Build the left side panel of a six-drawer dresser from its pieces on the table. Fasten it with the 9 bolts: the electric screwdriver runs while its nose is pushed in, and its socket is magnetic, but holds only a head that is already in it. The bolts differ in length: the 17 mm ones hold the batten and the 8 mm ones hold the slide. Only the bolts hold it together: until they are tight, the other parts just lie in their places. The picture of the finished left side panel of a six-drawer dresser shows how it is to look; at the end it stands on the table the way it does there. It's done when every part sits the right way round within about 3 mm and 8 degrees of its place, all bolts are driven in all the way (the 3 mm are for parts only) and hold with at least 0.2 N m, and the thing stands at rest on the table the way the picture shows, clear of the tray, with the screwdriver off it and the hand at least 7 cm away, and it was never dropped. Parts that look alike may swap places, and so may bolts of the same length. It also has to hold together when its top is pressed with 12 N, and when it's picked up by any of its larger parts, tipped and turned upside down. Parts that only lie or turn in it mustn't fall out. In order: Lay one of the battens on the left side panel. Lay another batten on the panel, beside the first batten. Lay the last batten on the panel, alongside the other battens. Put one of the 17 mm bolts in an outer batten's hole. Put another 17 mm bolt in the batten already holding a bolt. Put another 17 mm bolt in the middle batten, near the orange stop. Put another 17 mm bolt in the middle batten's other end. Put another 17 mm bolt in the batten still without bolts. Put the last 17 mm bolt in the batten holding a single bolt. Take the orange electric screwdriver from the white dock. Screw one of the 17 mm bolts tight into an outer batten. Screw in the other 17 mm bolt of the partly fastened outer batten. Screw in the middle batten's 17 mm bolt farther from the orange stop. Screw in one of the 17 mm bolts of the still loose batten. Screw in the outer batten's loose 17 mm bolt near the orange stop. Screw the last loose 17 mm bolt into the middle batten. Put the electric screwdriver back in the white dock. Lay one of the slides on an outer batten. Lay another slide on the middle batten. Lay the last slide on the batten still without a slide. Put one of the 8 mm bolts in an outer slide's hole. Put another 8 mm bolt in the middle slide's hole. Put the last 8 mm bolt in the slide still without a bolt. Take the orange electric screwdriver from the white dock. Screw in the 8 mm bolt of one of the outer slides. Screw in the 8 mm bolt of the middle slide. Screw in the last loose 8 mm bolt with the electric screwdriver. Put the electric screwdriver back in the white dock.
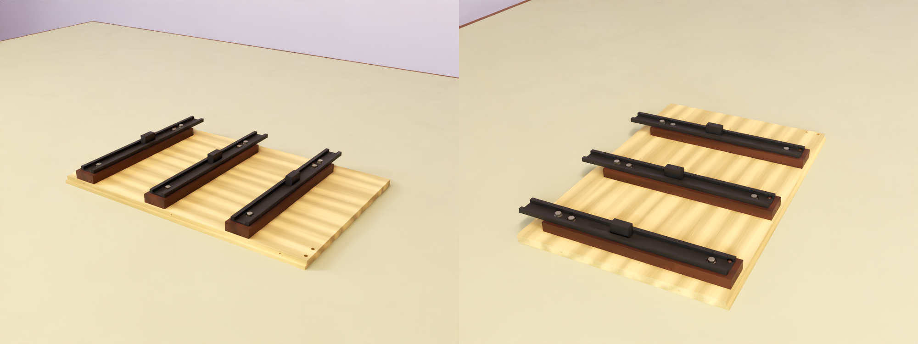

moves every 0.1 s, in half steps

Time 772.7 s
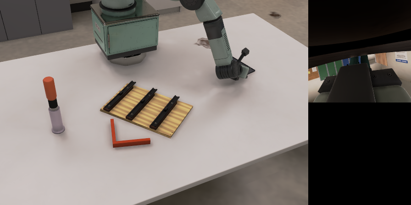C539 R612718583555544571421500561009e543623563

R500502500500500500497
hold
R500502500500500500497
hold
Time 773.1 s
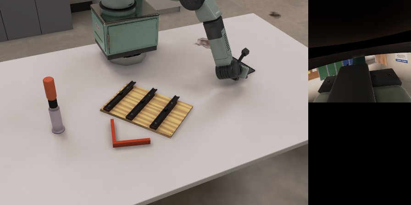C539 R612718583555543571421500561000e543623562

hold
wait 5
R498502501498500501514
R498500501498500501512
R498496501
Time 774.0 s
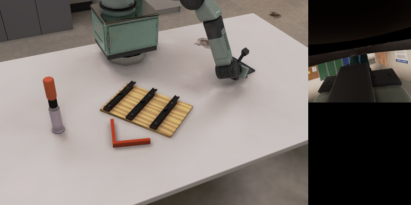C539 R612718583555544571421500561012e543623563

R498490501
R500484500500500500522
R502482499
R503484501
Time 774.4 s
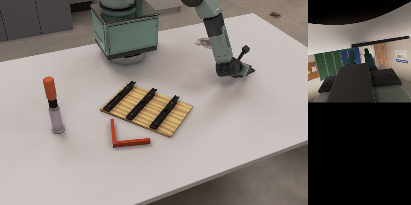C539 R612715583555544571421500561034e543620563

R501488502
R500492500
hold
hold
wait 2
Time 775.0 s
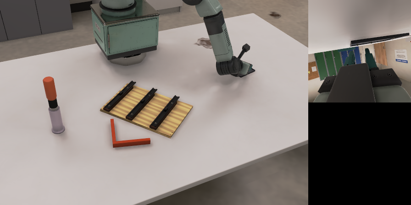C539 R612714583555544571421500561034e543618563

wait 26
R500498500
R500494500
R500490500
R501486502500502500500
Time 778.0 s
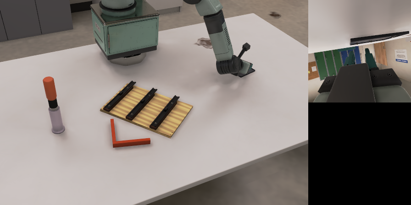C539 R612712583555544571421500561034e542617563

R505482504500504500500
R508482507500506500500
R511490508500506500500
R511500508500508500500
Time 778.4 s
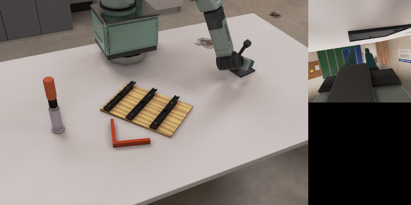C539 R614710584558544568424500565034e542614563

R510508506500508500500
R508510502
R503510501500502500500
hold
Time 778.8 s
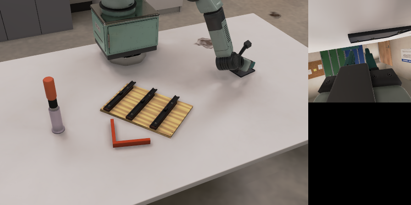C539 R615712585561544566426500567034e543615564

R500502500
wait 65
R500502500500500500495
R501504502
R502506503
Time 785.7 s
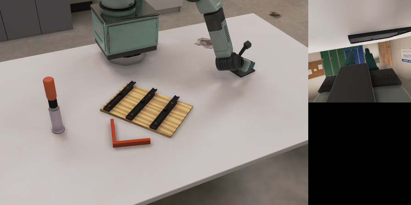C539 R615712585561544566426500567033e543615564

R503510505500500500505e507512508
R503514505500500500505
R503514505500500500505
R504514503500500500505
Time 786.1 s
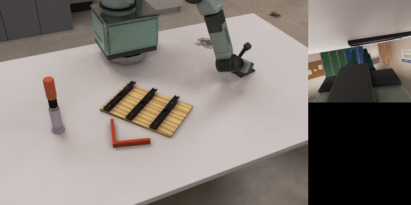C539 R615715586561544566426500567023e544618565

R501514502500500500505
R500514500500500500505
R502510499500500500505
R500508500500500500507
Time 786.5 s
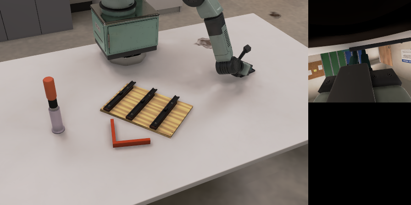C539 R616717586560544566426500567013e544621565

R500506500
R500504500
R500502500
R500502500500500500497
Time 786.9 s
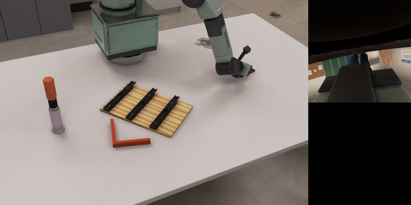C539 R616718586560544566426500567011e544621564

hold
R500500500500500500497
hold
hold
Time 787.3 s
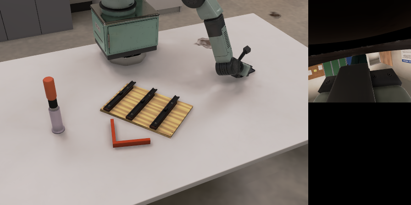C539 R616718586560544566426500567005e544622564

hold
hold
R500500500500500500505
hold
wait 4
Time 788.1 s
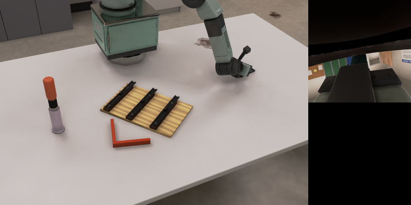C539 R616718586561544566426500567005e544622564

hold
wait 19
R500496500
R497488499
R488480495498500501500
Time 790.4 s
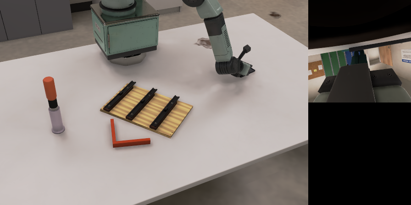C539 R615717586561544566426500567005e544620564

R475476491495498503500
R457472485492496507500
R439470481491496509500
R421474477488496511500e484432500
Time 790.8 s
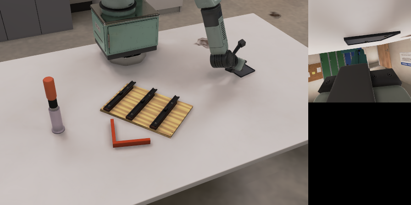C539 R605711582557551564425501566005e541609563

R407478472486494512500
R402482472485494515500
R399484471484494516500
R397486470483494514500e477442504
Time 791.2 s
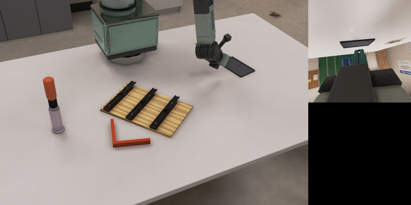C539 R583707576549564560422501563005e536595563

R397490468484494513500
R400492468484494513500
R397492468483492514500
R401492470483492514500e479462507
